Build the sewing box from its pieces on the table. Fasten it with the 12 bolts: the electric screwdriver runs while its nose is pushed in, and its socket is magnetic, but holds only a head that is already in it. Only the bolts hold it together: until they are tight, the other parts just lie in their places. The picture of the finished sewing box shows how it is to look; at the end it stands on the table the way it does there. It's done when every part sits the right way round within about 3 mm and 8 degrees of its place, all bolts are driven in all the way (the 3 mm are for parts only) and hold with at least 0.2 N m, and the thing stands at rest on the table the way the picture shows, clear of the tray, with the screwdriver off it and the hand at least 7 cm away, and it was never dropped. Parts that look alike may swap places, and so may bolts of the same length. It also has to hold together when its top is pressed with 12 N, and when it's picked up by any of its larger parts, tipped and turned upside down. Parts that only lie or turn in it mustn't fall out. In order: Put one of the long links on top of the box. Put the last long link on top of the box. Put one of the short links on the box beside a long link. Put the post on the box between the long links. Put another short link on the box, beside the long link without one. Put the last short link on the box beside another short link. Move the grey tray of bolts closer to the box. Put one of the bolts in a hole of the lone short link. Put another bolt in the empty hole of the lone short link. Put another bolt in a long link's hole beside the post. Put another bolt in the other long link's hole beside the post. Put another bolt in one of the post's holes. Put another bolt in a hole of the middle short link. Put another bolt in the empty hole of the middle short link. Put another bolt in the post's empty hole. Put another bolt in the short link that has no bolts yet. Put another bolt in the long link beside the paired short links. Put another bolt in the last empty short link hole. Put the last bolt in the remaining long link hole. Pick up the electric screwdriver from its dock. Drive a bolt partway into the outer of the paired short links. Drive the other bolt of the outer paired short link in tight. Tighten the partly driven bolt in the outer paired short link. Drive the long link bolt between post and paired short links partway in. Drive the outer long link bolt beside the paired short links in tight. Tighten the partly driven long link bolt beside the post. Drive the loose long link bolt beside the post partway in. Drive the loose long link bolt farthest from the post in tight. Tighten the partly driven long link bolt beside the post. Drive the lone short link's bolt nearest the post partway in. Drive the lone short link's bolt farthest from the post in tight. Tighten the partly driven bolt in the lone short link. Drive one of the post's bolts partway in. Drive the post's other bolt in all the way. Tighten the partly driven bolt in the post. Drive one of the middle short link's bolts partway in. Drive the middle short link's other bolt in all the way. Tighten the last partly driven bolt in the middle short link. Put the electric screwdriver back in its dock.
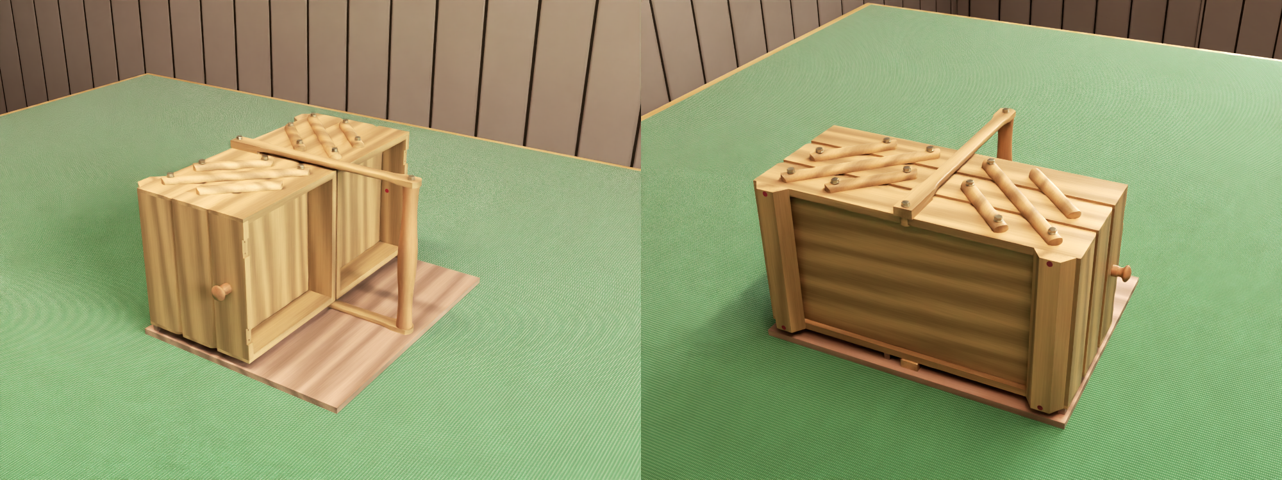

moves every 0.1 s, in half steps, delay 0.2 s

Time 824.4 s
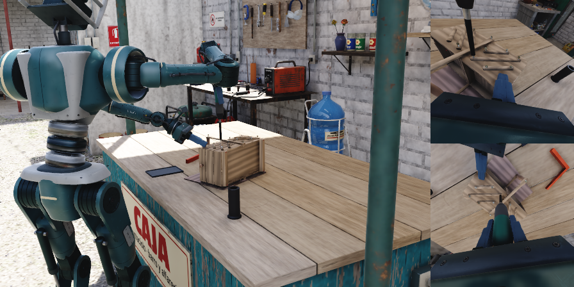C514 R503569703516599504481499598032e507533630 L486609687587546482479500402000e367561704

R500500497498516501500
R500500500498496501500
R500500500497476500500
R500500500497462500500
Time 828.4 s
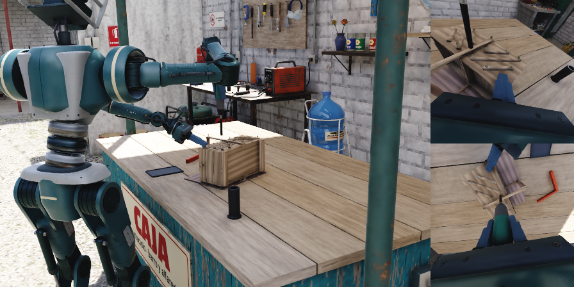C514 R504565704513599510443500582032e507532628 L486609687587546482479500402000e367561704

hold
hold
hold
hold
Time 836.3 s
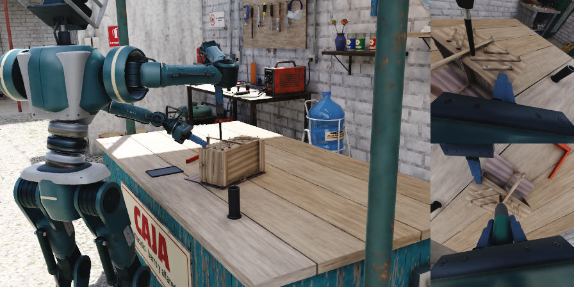C514 R503569702516599501496499600032e506534632 L486609687587546482479500402000e367561704

R500500500498460501500
R500500500498460501500
R500502500498460501500
R498502501500462500500
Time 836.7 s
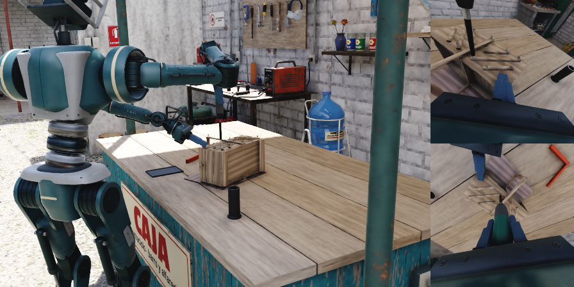C514 R503569703516599505472499596032e507534629 L486609687587546482479500402000e367561704

R497502503499462498500
R500502503497470500500
R501502502498484501500
hold
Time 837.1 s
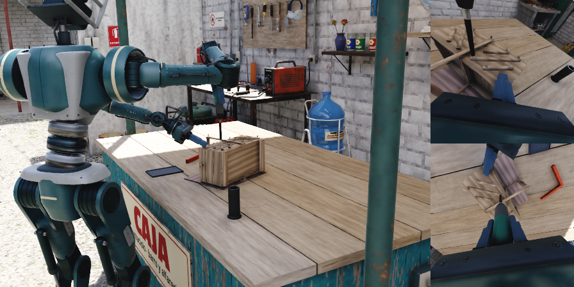C514 R503569704514599509447500585032e507534628 L486609687587546482479500402000e367561704

hold
R500500500500500500500
hold
hold
hold
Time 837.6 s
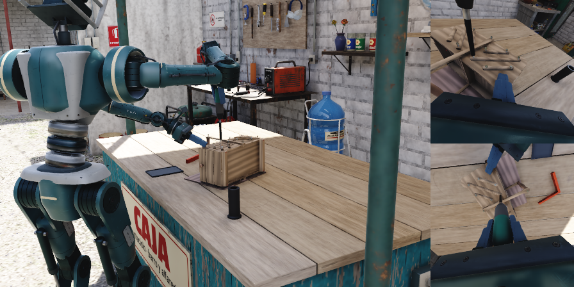C514 R503569704513599510443500582032e507534627 L486609687587546482479500402000e367561704

hold
hold
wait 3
R501502502
hold
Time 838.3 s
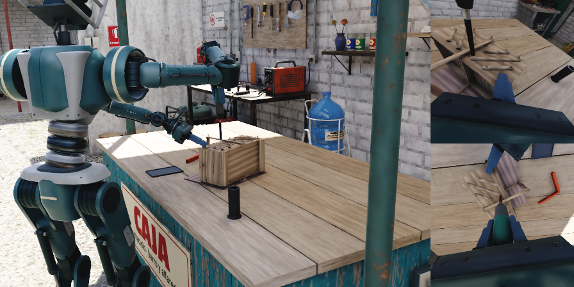C514 R503569704513599510443500582032e507534627 L486609687587546482479500402000e367561704

R501504502
R500504503
R498504504
R497504503
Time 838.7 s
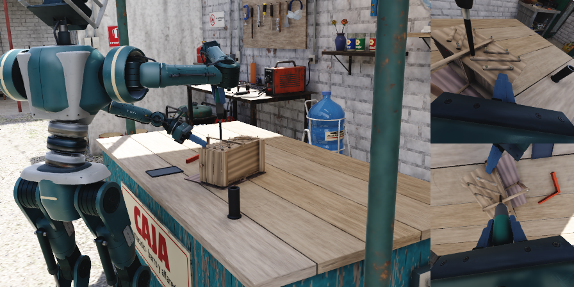C514 R503569704513599509443500582032e507534628 L486609687587546482479500402000e367561704

R496504501
R496504498
R497504497
R500504497
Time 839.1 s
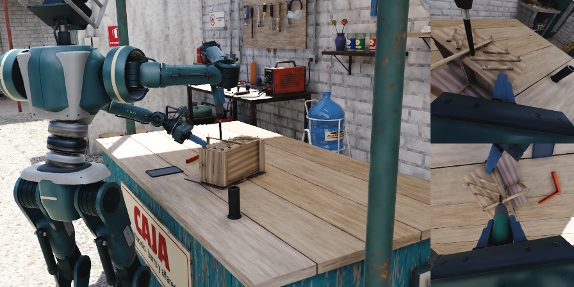C514 R503569704514599509443501582032e507534628 L486609687587546482479500402000e367561704

R503504497
R504504499
R504504502
R503504503
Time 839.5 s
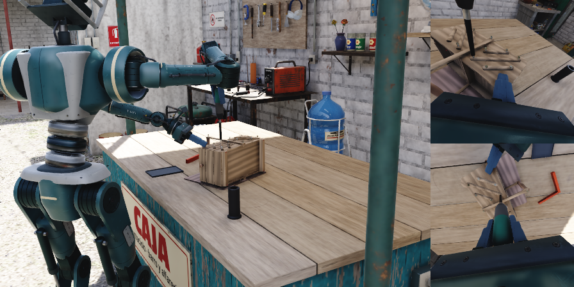C514 R503569704513599510443499582032e508534627 L486609687587546482479500402000e367561704

R500504503
hold
R498502501
hold
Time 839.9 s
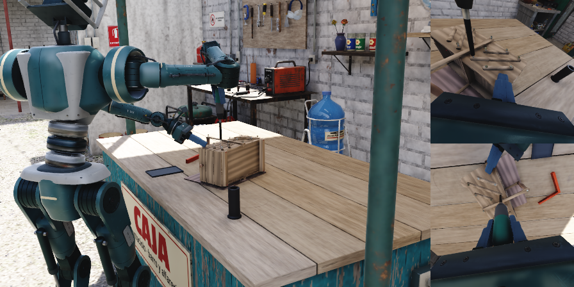C514 R503569704513599509443500582032e507534628 L486609687587546482479500402000e367561704

R499504498
hold
R500504500
hold
hold
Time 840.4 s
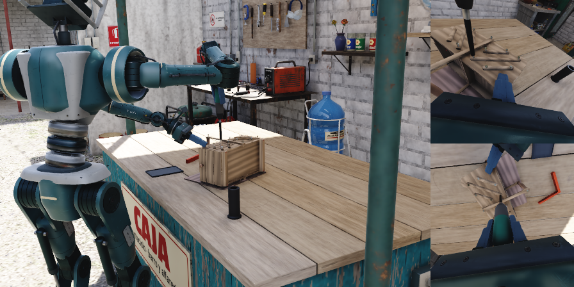C514 R503569704514599510443500582032e507534628 L486609687587546482479500402000e367561704

hold
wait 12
R499502498
hold
R497504500
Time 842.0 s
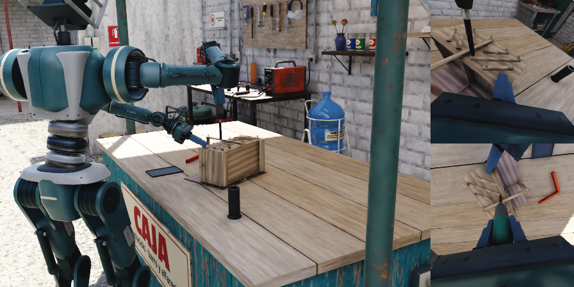C514 R503569704514599510443500582032e507534628 L486609687587546482479500402000e367561704

R497504503
R497504505
R500504506
R504504505
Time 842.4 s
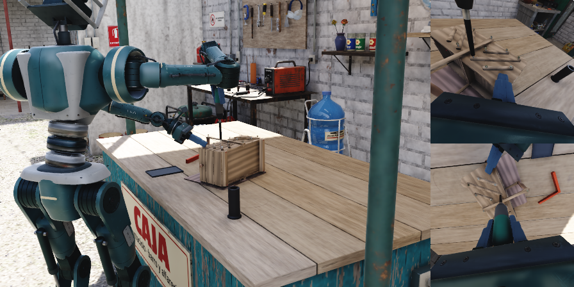C514 R503569704514599509443500582032e507534628 L486609687587546482479500402000e367561704

R505504503
R506502500
R506502498
R502502496
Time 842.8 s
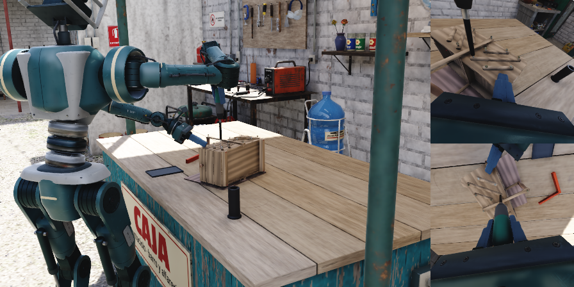C514 R503569704513599509443500582032e507534628 L486609687587546482479500402000e367561704

R499504496
R497504497
R497504497
R497504500
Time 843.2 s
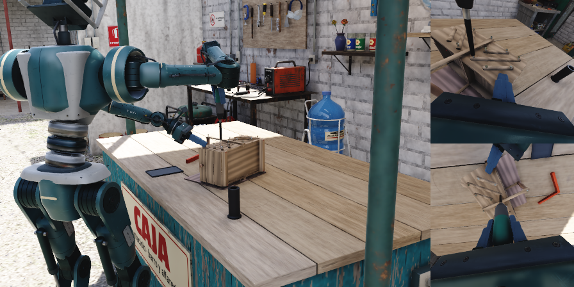C514 R503569704513599510443499582032e508534627 L486609687587546482479500402000e367561704

R500504503
hold
hold
hold
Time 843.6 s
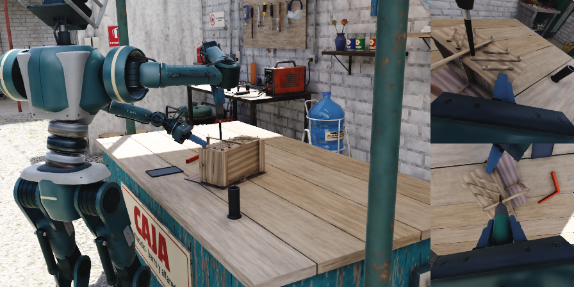C514 R503569704514599510443500582032e507534628 L486609687587546482479500402000e367561704

hold
hold
hold
hold
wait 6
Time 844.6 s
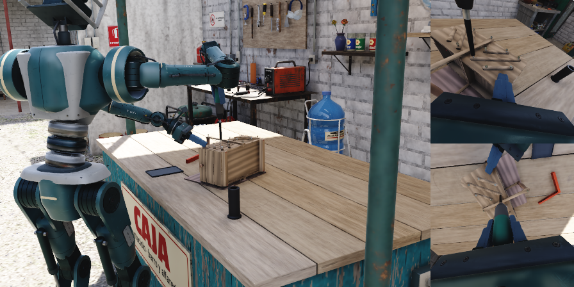C514 R503569704514599510443500582032e507534628 L486609687587546482479500402000e367561704

hold
R500500500
R500498500
R501496502
R501492502
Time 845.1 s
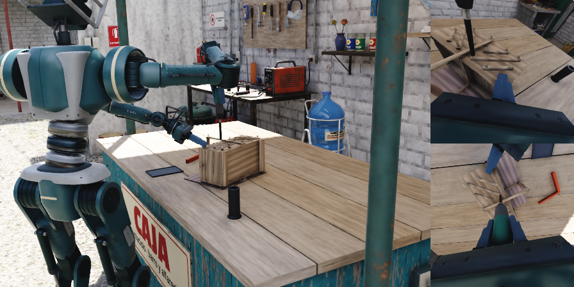C514 R503569704514599510443500582032e507534628 L486609687587546482479500402000e367561704

R501486502
R501482502
R503480503e500486503
R504482505
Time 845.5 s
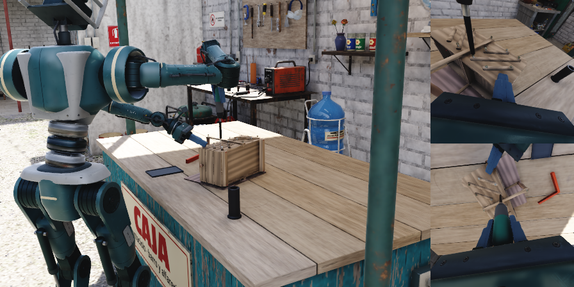C514 R504567704513599509443500582032e507533628 L486609687587546482479500402000e367561704

R504488505
hold
hold
hold
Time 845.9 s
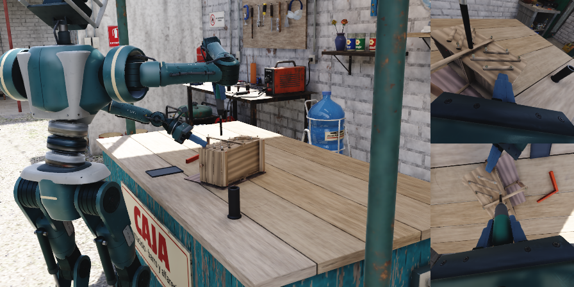C514 R504565705513599509443500582032e507531629 L486609687587546482479500402000e367561704

hold
hold
hold
hold
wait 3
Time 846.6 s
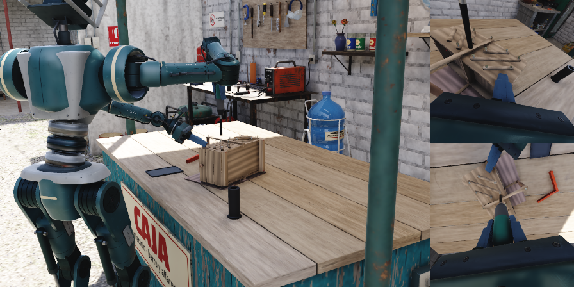C514 R504565705513599510443500582032e507531629 L486609687587546482479500402000e367561704

hold
hold
hold
hold
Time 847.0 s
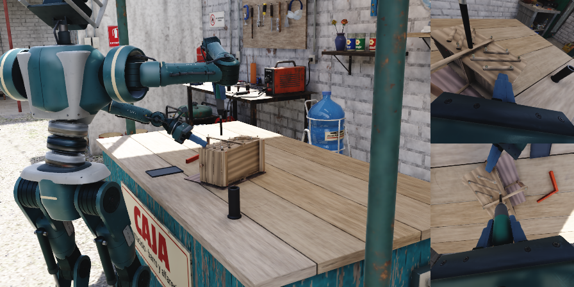C514 R504565705513599510443500582032e507531629 L486609687587546482479500402000e367561704

hold
hold
hold
hold
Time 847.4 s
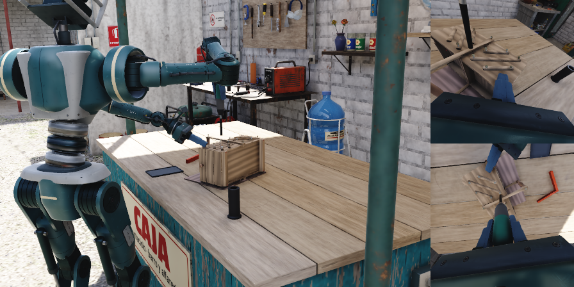C514 R504565705513599510443500582032e507531629 L486609687587546482479500402000e367561704

hold
hold
hold
hold
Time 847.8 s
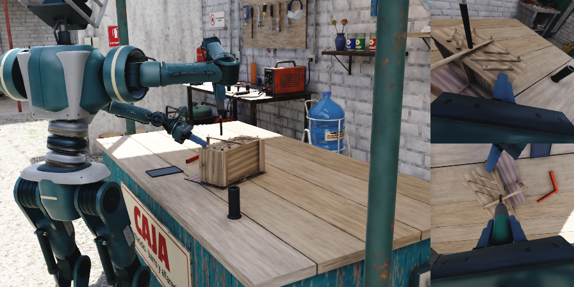C514 R504565705513599510443500582032e507531629 L486609687587546482479500402000e367561704

hold
hold
hold
hold
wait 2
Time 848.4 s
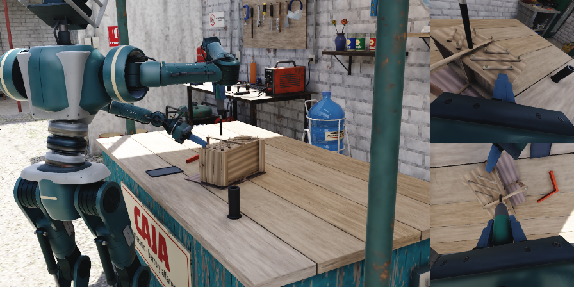C514 R504565705513599510443500582032e507531629 L486609687587546482479500402000e367561704

hold
hold
hold
hold
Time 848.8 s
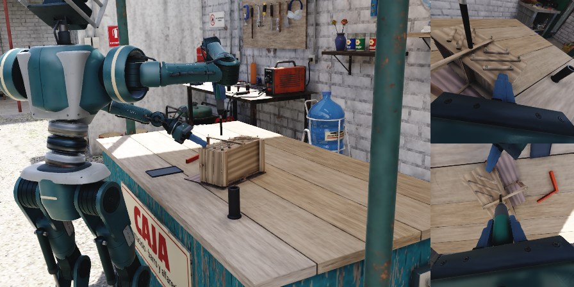C514 R504565705513599510443500582032e507531629 L486609687587546482479500402000e367561704

hold
hold
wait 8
R500500503497500500500
R496508514489500499500
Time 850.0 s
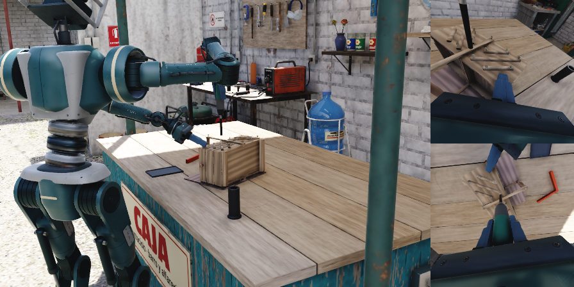C514 R504565705513599510443500582032e507531629 L486609687587546482479500402000e367561704

R493516525480500499500
R494516527482500500500
R496514520486500499500
R499508508
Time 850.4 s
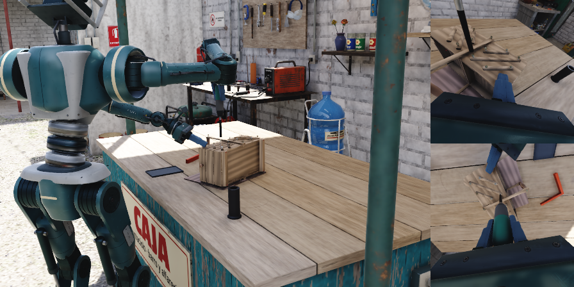C514 R503568709513599499443509582032e504531638 L486609687587546482479500402000e367561704

hold
R500502500
R499502498
R500502497
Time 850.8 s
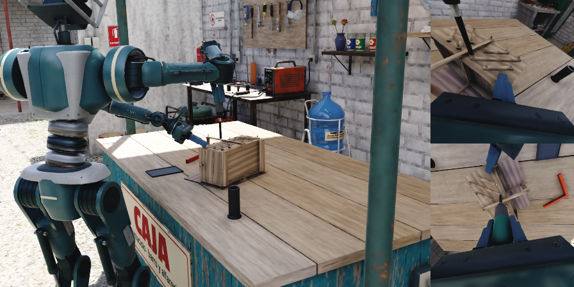C514 R503569710514599496443511581032e503532640 L486609687587546482479500402000e367561704

R500500494
R500500494
R500500494
R500500494
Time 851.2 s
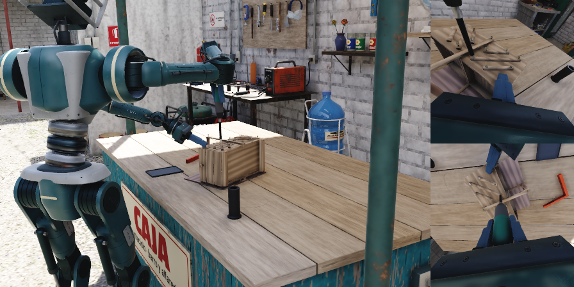C514 R503569709514599496443511581032e503532639 L486609687587546482479500402000e367561704

R500500494
R501500492501500502500
R501500489504500502500
R501500486506500500500
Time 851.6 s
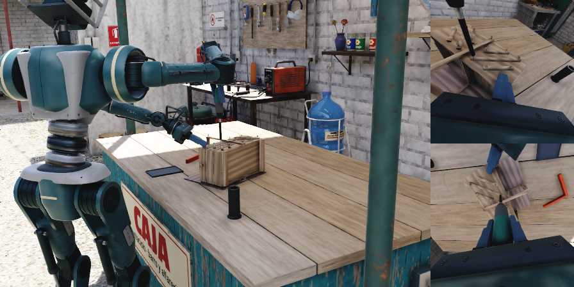C514 R503569708514599498443510582032e504532637 L486609687587546482479500402000e367561704

R499500487506500500500
R501500489506500500500
R501502489506500500500
R501502489507500502500
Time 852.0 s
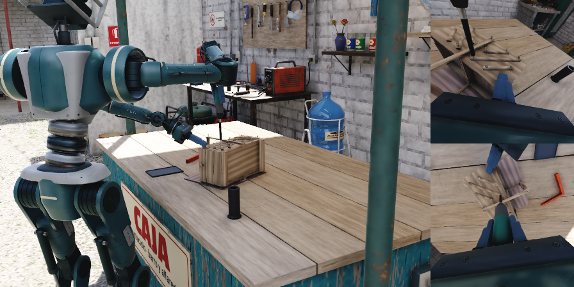C514 R503569706514599504443505582032e506533632 L486609687587546482479500402000e367561704

R501502492506500500500
R500502494504500502500
R500502497
R502502499501500502500
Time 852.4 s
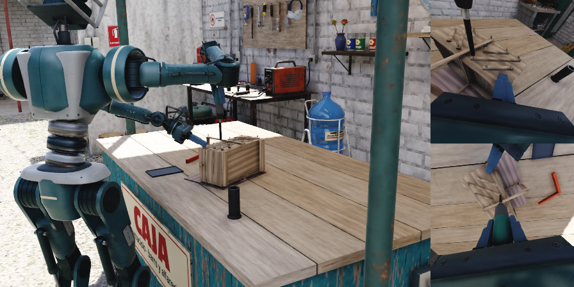C514 R503569704513599509443500582032e507533628 L486609687587546482479500402000e367561704

hold
hold
hold
hold
